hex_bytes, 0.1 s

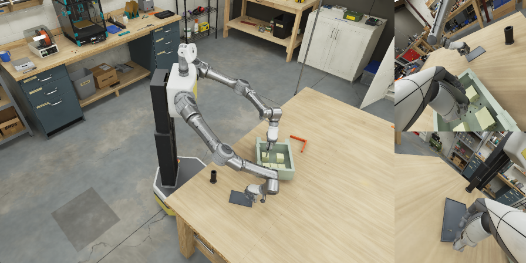R 315 1519 1008, 0 100 0, -77 0 64, 1, tips 18 38 122, 19 63 124, 7 47 80, -11 44 72. L 470 1373 1342, 3 100 7, 14 -8 99, 21, tips 16 -31 133, 27 -67 134, 7 -70 134, -11 -46 60. Base. Camera 1554, -1 68 74, 100 1 0

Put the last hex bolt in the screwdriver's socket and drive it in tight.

800800800800800800FCE8008008008008008008008008008008008008007F3860800800800F1B800800800800800800800800800800800800800800800
